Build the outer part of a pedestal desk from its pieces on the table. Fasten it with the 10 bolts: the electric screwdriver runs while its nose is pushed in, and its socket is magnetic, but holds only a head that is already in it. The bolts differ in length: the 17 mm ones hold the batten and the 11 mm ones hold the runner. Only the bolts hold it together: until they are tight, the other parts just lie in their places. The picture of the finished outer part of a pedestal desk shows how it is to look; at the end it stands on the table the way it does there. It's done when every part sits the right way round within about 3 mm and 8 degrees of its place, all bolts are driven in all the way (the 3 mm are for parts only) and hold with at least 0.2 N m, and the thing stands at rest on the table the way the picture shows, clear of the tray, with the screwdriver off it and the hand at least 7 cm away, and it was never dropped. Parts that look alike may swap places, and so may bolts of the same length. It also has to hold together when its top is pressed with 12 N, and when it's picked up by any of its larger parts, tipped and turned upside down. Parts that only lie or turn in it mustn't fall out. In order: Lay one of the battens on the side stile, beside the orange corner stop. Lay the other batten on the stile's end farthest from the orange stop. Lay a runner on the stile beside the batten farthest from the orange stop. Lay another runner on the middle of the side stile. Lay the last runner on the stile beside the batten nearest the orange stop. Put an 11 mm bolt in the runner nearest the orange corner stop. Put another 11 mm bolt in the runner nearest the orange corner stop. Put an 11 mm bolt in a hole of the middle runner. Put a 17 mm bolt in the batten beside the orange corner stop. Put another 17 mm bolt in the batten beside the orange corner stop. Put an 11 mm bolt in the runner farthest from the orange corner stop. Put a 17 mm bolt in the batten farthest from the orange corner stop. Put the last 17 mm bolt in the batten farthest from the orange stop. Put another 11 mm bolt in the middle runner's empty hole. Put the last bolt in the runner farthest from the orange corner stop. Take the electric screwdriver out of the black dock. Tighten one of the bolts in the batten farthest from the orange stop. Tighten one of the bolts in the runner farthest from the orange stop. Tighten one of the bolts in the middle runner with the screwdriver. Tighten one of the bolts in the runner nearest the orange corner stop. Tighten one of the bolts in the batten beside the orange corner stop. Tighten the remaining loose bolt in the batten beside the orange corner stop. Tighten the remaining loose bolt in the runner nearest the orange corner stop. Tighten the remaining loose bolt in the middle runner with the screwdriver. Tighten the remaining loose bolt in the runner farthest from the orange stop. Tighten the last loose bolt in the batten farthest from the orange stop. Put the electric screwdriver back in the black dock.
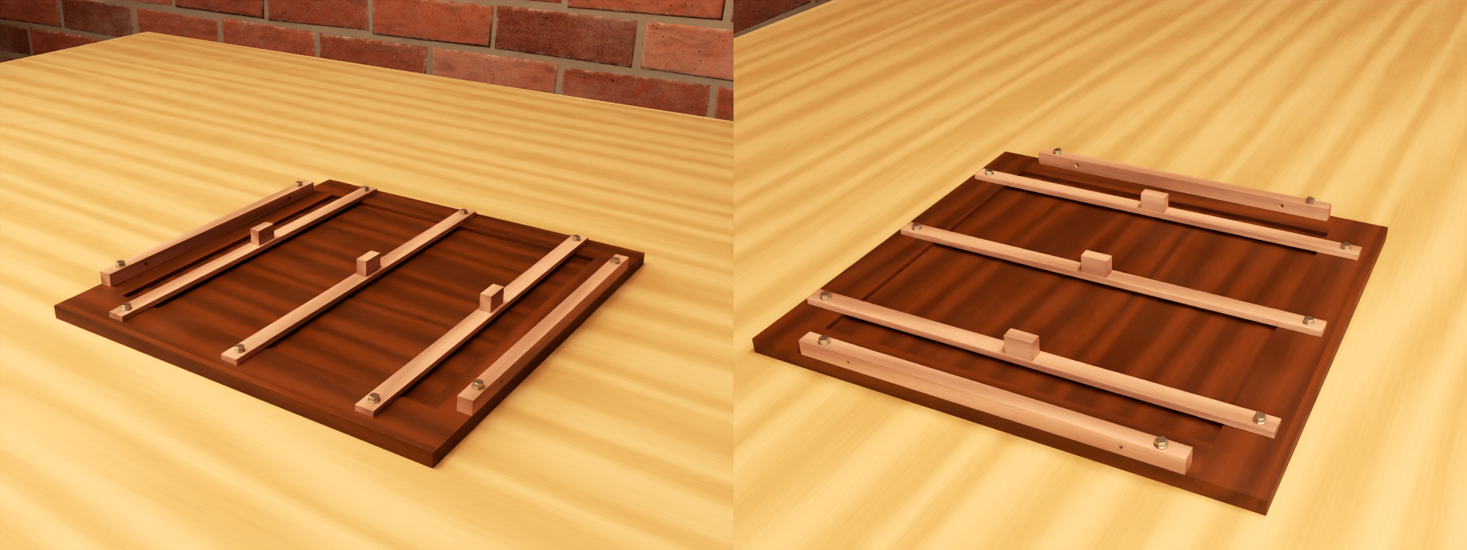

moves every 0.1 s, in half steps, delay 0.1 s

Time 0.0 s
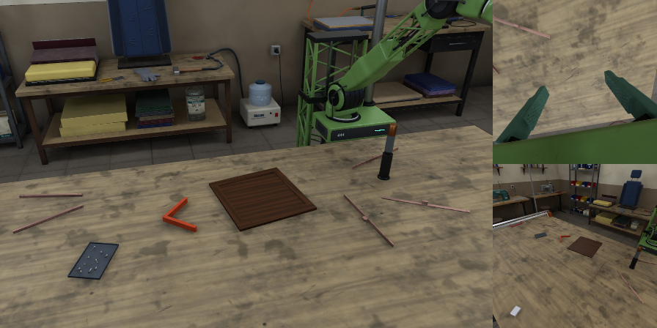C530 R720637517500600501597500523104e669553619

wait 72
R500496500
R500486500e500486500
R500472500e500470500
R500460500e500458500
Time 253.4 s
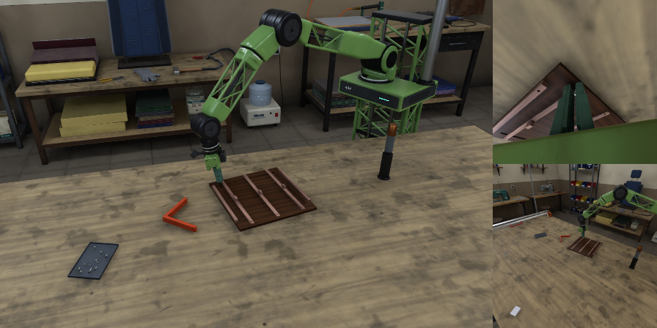C530 R471717586518598497513500599006e528580642

R503504503500576500500
R504504505502574499500
R504504505502574499500
R505504503502576499500
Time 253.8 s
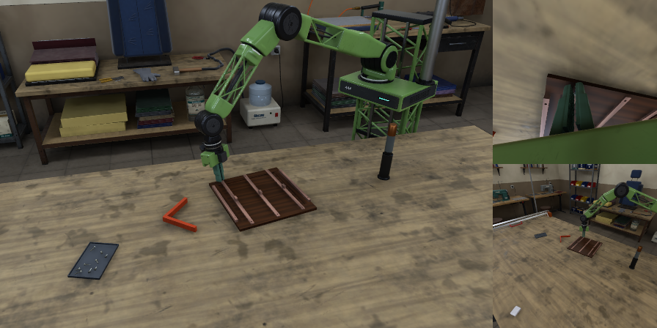C530 R471717586514598488563500577006e528575645

R504504502502576499500
R504504502502576499500
R504504502500576500500
R506504500500574500500
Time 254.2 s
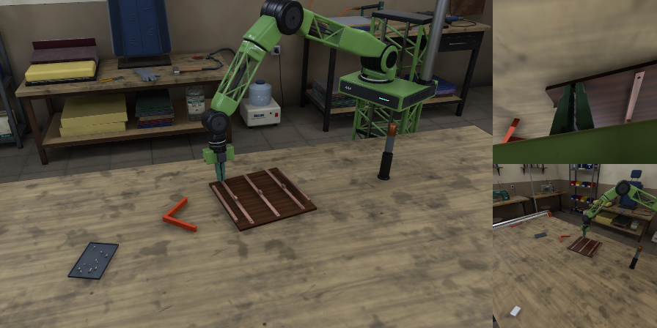C530 R471717587506598483595500532006e530570646

R506504500502572499500
R506504500500568497500
R504504499499564498500
R504504499499560498500
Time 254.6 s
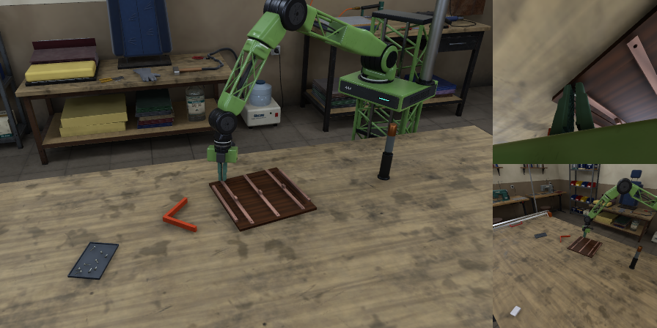C530 R472718587496598482598500480006e533566645

R504504499502558499500
R504504499502556499500
R503504497499556498500
R503504497499554498500
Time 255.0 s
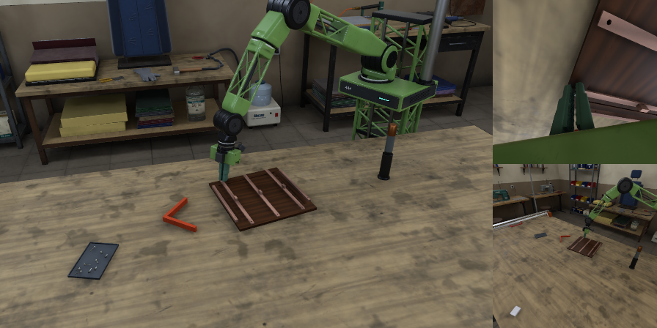C530 R472718587489598486580501441006e535565643

R503504497499554498500
R503504497499554498500
R503504497500556497500
R503504497502560496500
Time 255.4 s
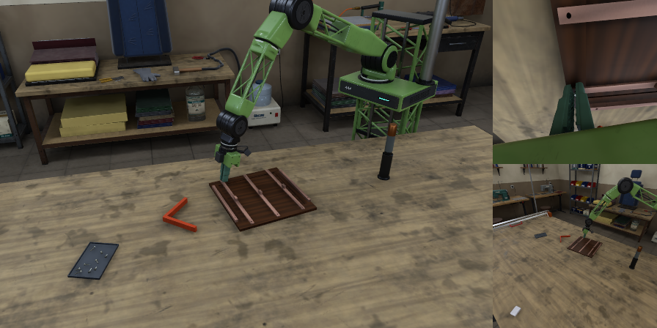C530 R472718587484598490551500414006e537565640

R503504497500564494500
R502504496500568494500
R502504496499572496500
R500504494499574496500
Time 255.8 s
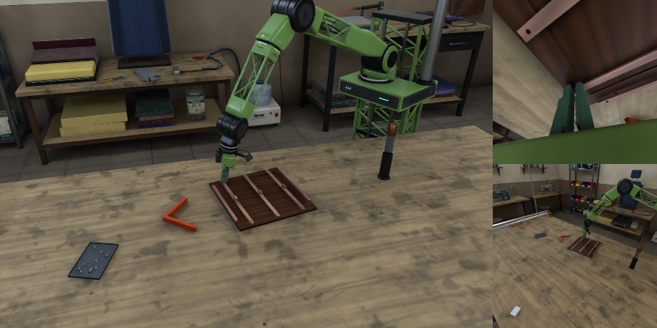C530 R473718587485599499506500400006e539567637

R499504496497574497500
R499504496499576498500
R497504497500576500500
R497504497500576500500
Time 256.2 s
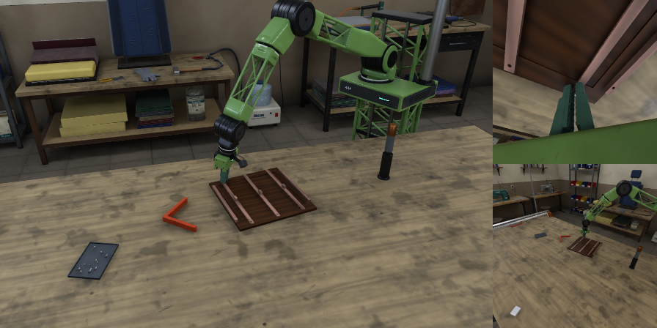C530 R473718586488599506453500411006e539570635

R496504495498576501500
R496504495498576501500
R497504497500574500500
R496502498500574500500
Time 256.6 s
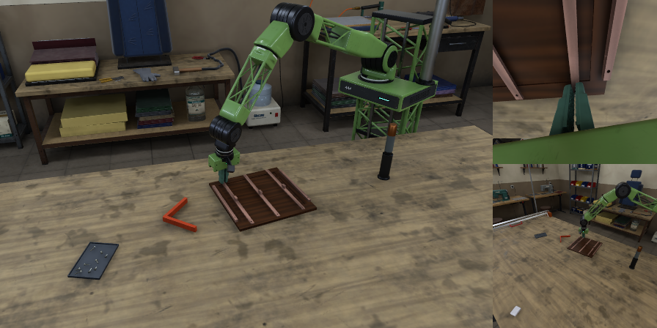C530 R473718586493599512414500450006e538574634

R496502498498576501500
R494500500498576501500
R496498501500576500500
R496498501500574500500
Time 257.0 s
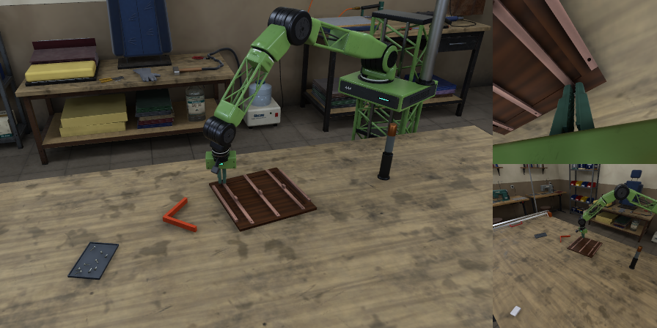C530 R472718585501599513400500503006e536578634

R497496500500568500500
R497496500500562500500
R498496501500546500500
R498498501500528500500
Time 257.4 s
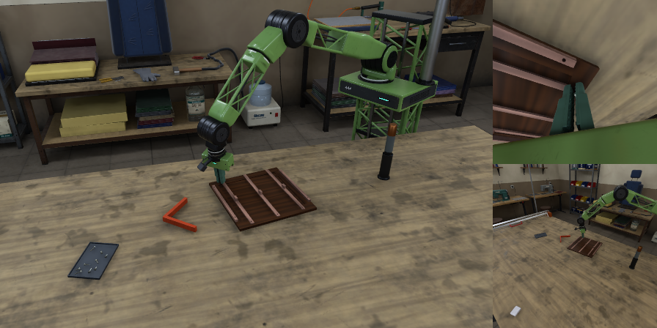C530 R472717585508599512414500551006e533580636

R499498498501514502500
hold
R500498500
hold
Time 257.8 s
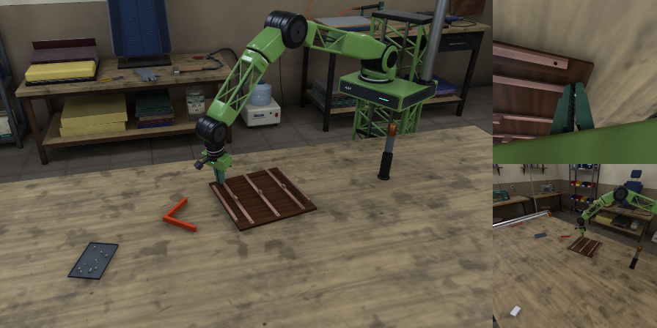C530 R471717585509599512422500562006e533581636

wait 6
R500500500
hold
R500502500
R500502500
R500502500
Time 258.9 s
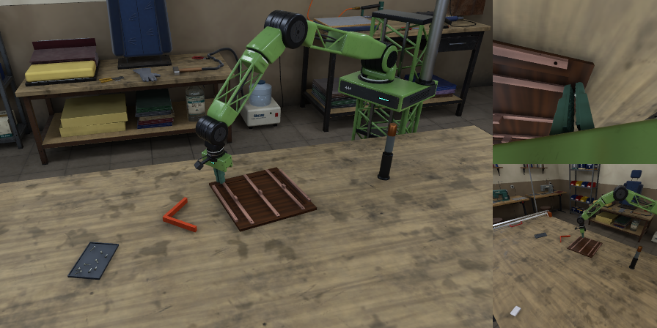C530 R471717585509599511422500562006e533581636

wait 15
R500500500
R500500500500500500514
R500500500500500500505
hold
hold
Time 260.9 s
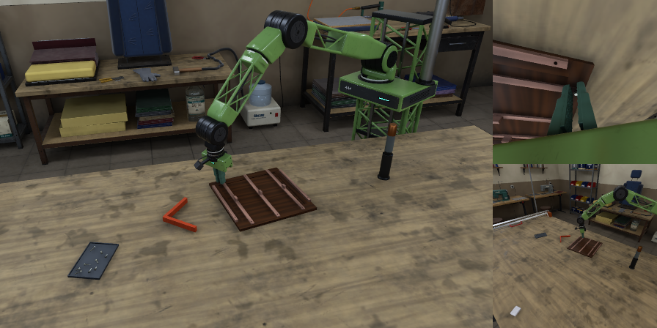C530 R471717585509599511422500562011e533581636

R500500500
R500496500
R500490500500500500509
R501482502
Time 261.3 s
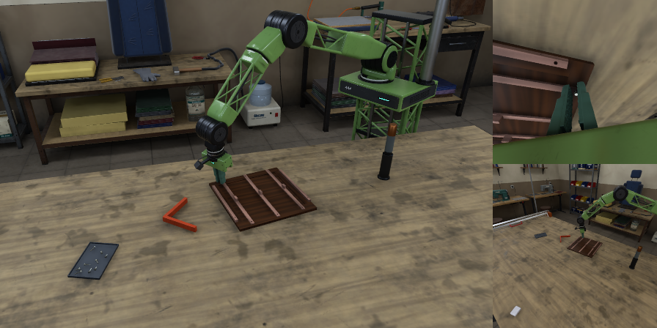C530 R472717585509599511422500562011e533581636

R504476505500500500507
R504476505
R503482503
R501492502
